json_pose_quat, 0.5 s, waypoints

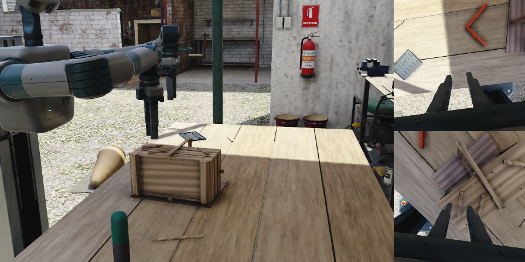R 505 -52 963, 0 0 -100, 64 -77 0, 36. L 463 326 1022, 0 0 -100, 0 -100 0, 36. Base. Camera 962 -1292 1329, -23 94 -26, 97 23 -2
{"right": {"position": [0.505, -0.052, 0.963], "rotation": [0.002, -0.941, -0.339, 0.001], "gripper": 0.036}, "left": {"position": [0.463, 0.326, 1.022], "rotation": [0.002, -1.000, -0.002, 0.001], "gripper": 0.036}, "base": [0.000, 0.000, 0.000]}

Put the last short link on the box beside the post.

{"left": {"position": [0.522, 0.406, 0.971], "rotation": [0.002, -0.956, -0.294, 0.001]}}
